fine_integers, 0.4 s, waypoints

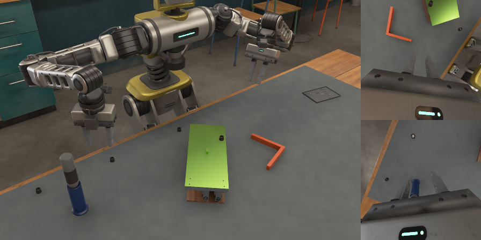R 272 -450 174, 0 1 -100, 65 76 1, 52. L 335 147 214, 12 -36 -92, -95 -31 0, 26. Base. Camera 998 -710 785, -64 50 -59, 61 79 1
27246,-44979,17377,-10897,-29452,-124,5243,33539,14694,21385,23250,-16956,4640,2561,0,0,0

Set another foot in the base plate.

22709,-54359,11655,-13364,-28448,-37,4443,33542,14693,21384,23260,-16954,4627,2561,-9,-2,2
